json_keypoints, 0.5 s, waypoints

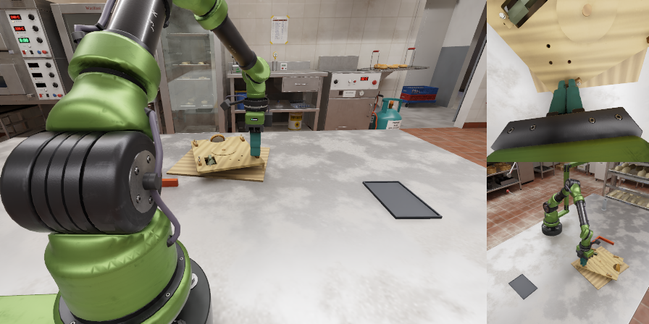R 447 -175 58, 0 0 -100, 99 -15 0, 6. Camera -174 -122 314, 90 -2 -43, -3 -100 -1
{"arm": {"points": [446.2, -174.9, 177.8, 433.6, -173.1, 57.8, 459.7, -177.2, 57.9]}}

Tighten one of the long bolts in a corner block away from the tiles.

{"arm": {"points": [445.5, -175.9, 177.9, 426.7, -173.8, 57.9, 464.7, -178.5, 57.9]}}
